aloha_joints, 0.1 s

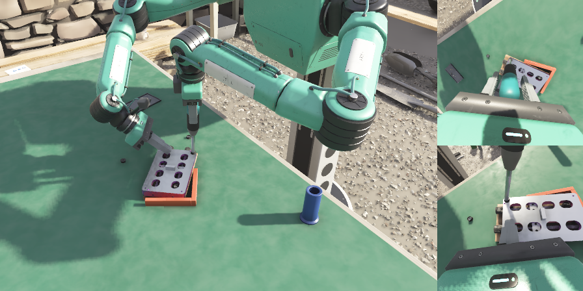R joints 80 16 -107 69 -41 75 -108, 548 15 806, -59 45 -66, 59 81 3, 0. L joints 79 38 -76 111 94 -91 41, 501 96 959, -12 -21 -97, 51 82 -24, 50. Torso joints 596. Base. Camera 975 886 1527, -46 -66 -59, -82 57 0
[1.378, 0.657, -1.319, 1.945, 1.648, -1.583, 0.718, 0.45, 1.399, 0.288, -1.871, 1.198, -0.716, 1.304, -1.886, 0.00, 0.596, 0.000, 0.000, 0.000]

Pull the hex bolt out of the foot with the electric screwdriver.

[1.378, 0.661, -1.318, 1.958, 1.634, -1.574, 0.744, 0.45, 1.387, 0.282, -1.887, 1.197, -0.738, 1.283, -1.887, 0.00, 0.595, 0.000, 0.000, 0.000]
